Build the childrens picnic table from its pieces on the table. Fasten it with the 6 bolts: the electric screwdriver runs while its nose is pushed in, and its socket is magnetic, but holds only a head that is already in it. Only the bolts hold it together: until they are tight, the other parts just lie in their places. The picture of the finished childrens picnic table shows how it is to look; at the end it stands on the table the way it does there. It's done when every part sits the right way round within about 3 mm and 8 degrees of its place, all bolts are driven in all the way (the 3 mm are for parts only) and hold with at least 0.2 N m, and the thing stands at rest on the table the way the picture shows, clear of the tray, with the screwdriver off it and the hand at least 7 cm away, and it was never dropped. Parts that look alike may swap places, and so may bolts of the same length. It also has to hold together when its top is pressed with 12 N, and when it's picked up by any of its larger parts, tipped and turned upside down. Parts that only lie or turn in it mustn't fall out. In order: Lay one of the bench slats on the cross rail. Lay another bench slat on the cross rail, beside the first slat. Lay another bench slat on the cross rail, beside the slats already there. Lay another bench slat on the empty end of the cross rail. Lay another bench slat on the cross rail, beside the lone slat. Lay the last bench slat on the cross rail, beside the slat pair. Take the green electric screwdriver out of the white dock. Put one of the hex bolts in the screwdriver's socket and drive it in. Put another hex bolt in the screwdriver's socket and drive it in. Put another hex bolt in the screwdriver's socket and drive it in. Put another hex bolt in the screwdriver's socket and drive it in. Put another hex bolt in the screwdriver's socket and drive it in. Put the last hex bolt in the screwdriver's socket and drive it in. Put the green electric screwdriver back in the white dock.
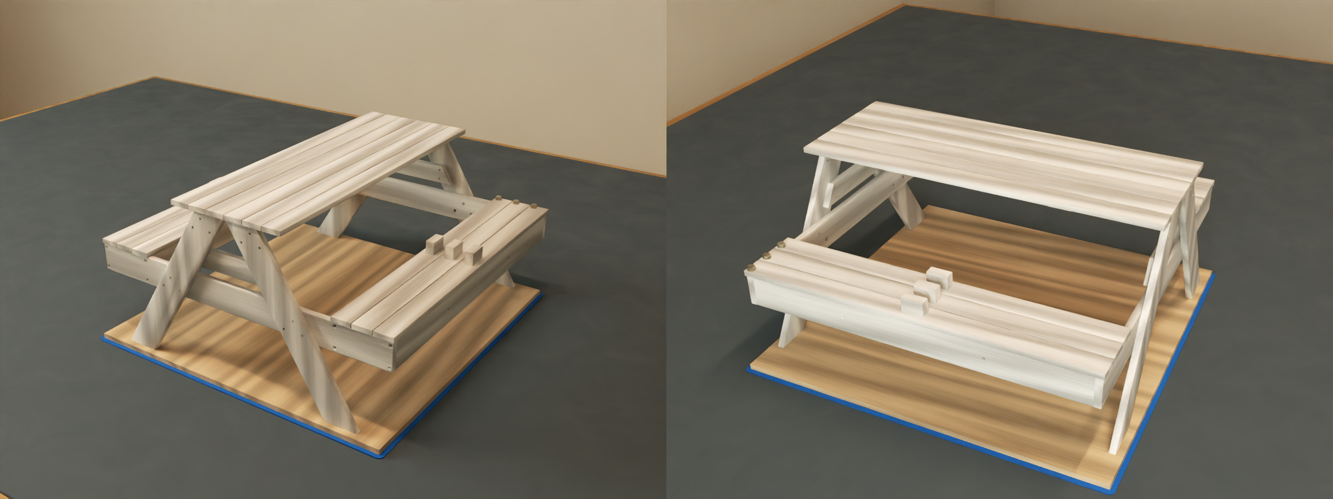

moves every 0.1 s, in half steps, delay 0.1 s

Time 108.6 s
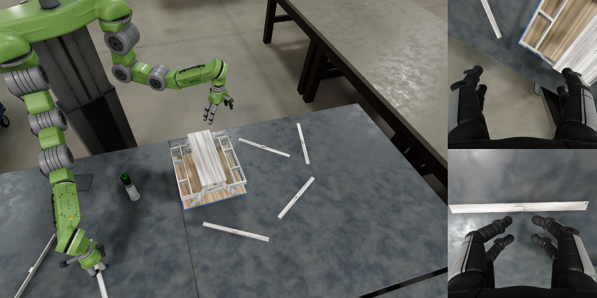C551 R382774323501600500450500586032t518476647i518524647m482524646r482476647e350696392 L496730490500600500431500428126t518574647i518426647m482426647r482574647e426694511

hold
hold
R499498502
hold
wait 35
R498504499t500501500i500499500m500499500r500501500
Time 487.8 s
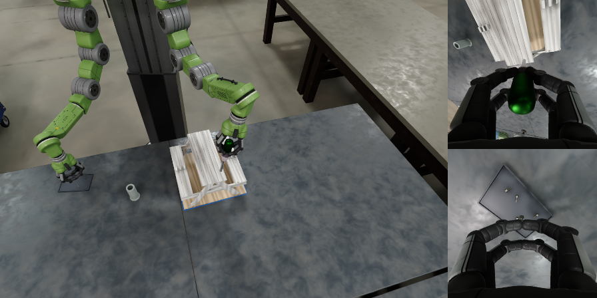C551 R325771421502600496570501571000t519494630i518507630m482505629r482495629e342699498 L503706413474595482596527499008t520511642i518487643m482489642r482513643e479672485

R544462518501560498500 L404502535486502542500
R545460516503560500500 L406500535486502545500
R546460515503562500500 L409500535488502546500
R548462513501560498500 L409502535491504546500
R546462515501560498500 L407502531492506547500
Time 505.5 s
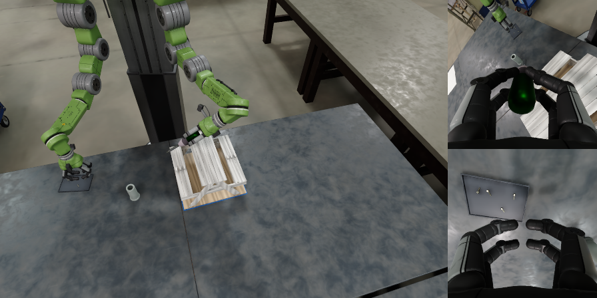C551 R334767417502600493595500531010t519487630i518513631m482513631r482487631e345693497 L470707425426567495539550578008t520511642i518487643m482490642r482513643e473669494

R463538482496448499500 L582496481479524462500e523476470
R471534488497456500500e483496472 L583496482480526463500
R480532493497472500500 L583492482482528464500e523482470
R490534497497486500500e492496481 L583492482483528462500e521484468
R496526502 L584494481485530464500e521486468
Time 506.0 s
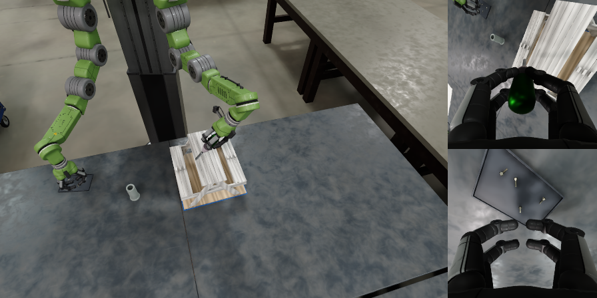C551 R327777413506600493577500563010t519487630i518513631m482513631r482487631e341693490 L492707420449586496570544557008t520511642i518487643m482490642r482513643e479664487

L586492479486532465500e522486467
R499500504500500500500e500498497 L590496480488534466500e525486466
L596498479489536464500e527488468
L596506479491536466500
L591520478491538468500
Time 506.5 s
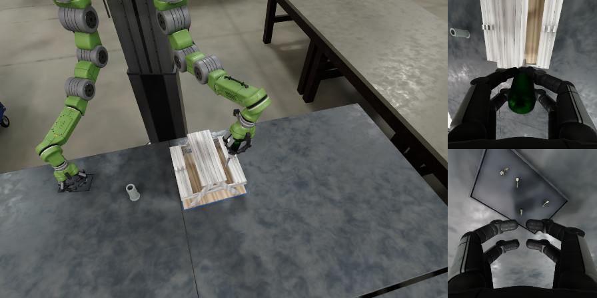C551 R327779413506600493577501564010t519487630i518513631m482513631r482487631e340693489 L515707414476597498593524529008t520511642i518487643m482490642r482513643e486660479

L569542482494538471500e512538477
Re499492494 L541564488496534475500
L515568496497524480500
L503552500497514488500
L496532505
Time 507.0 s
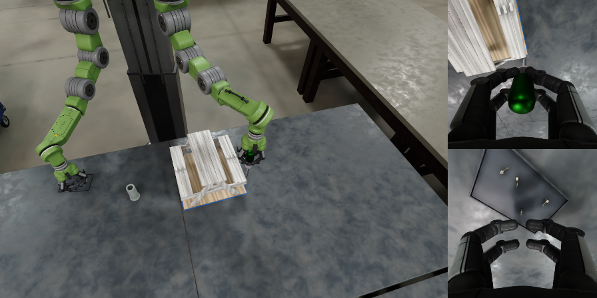C551 R327779412506600493577501564010t519487630i518513631m482513631r482487631e340693489 L529721410495600499600505502008t520511642i518487643m482490642r482513643e489669474

hold
hold
hold
hold
hold
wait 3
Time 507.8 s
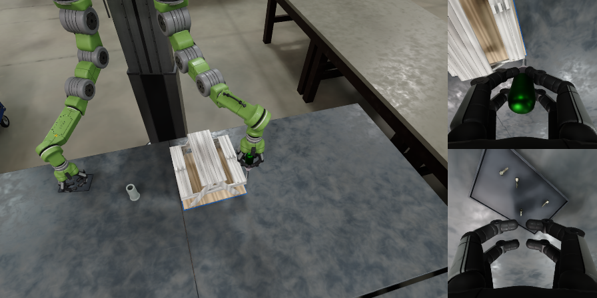C551 R327779413506600493577500564010t519487630i518513631m482513631r482487631e340693489 L529724410496600498600504501008t520511642i518487643m482490642r482513643e488673475

hold
hold
hold
hold
hold
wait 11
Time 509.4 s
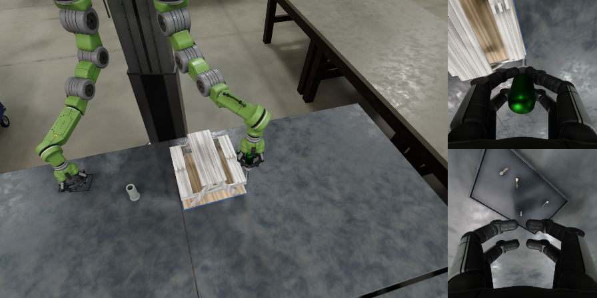C551 R327779413506600493577500564010t519487630i518513631m482513631r482487631e340693489 L529724410496600498600504501008t520511642i518487643m482490642r482513643e488672475

hold
hold
hold
hold
hold
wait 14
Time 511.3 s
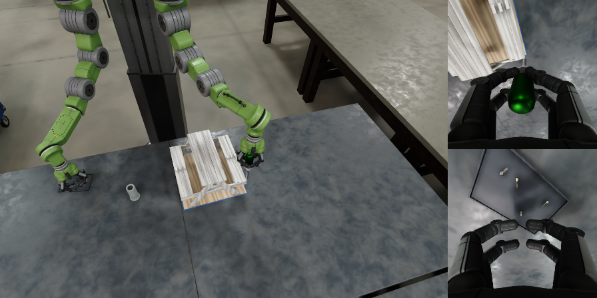C551 R327779413506600493577500564010t519487630i518513631m482513631r482487631e340693489 L529724410496600498600504501008t520511642i518487643m482490642r482513643e488672475

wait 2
L496498502
L494502505
L493508510499500502500
L494510508
L495508506499500502500
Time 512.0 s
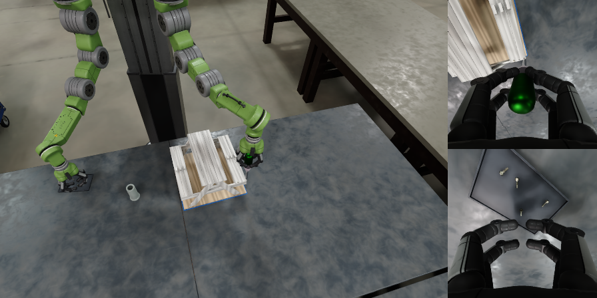C551 R327779413506600493577500564010t519487630i518513631m482513631r482487631e340693489 L528725411495600498600505501008t520511642i518487643m482490642r482513643e487674475

hold
hold
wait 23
L498498503
L498500503
L498500503
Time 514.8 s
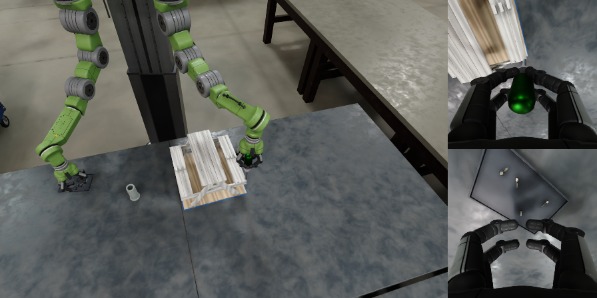C551 R327779413506600493577500564010t519487630i518513631m482513631r482487631e340693489 L528727411495600498600505501008t520511642i518487643m482490642r482513643e487675476

L498498503
L496498502
L496500502
L498498503
L499498504
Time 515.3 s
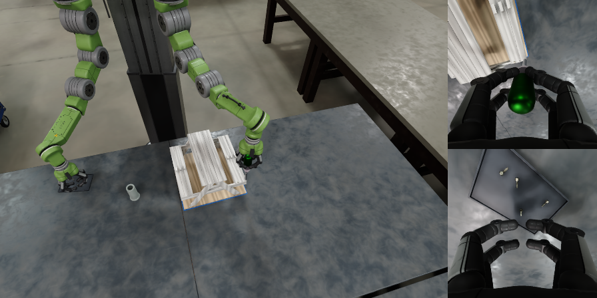C551 R327779413506600493577500564010t519487630i518513631m482513631r482487631e340693489 L528728411495600498600505501008t520511642i518487643m482490642r482513643e487675476

hold
L499498504
hold
L498498503
L498500503
